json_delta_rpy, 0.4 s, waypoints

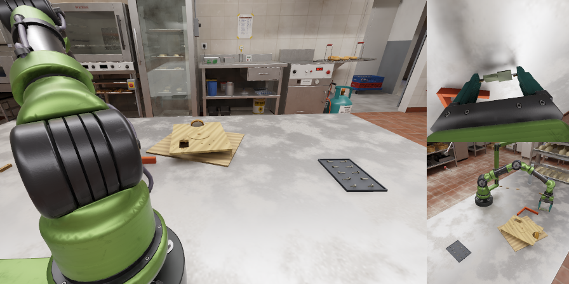R 494 242 27, 4 -15 -99, 95 30 0, 79. Camera -174 -122 314, 90 -2 -43, -3 -100 -1

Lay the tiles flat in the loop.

{"arm": {"position": {"x": -0.3, "y": 0.6, "z": -2.2}, "rotation": {"roll": 0.0, "pitch": -0.1, "yaw": 0.2}, "grip": 0.78}}
